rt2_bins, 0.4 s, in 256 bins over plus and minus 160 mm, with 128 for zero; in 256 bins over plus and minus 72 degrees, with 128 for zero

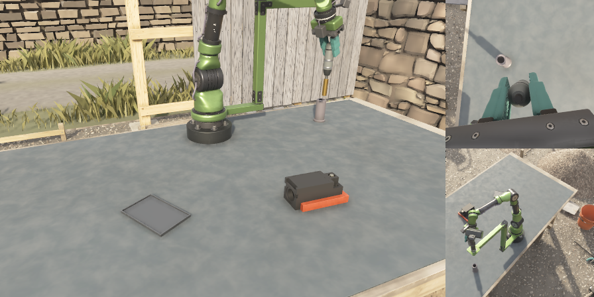R 124 417 296, -12 40 -91, 96 29 0, 30. Camera 1104 -386 493, -84 33 -43, 37 93 -1

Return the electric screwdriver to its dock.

0 72 166 118 129 128 136 255
